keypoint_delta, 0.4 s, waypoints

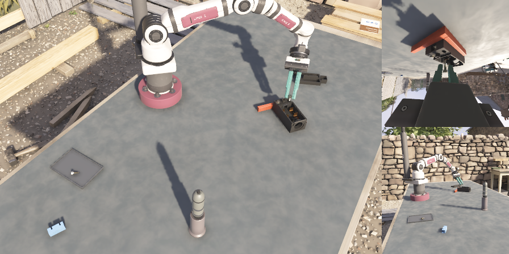R 361 798 903, -21 64 -74, 93 -9 -35, 13. Camera 880, 0 73 68, 100 0 0

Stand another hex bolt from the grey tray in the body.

R500506533526494486504500502
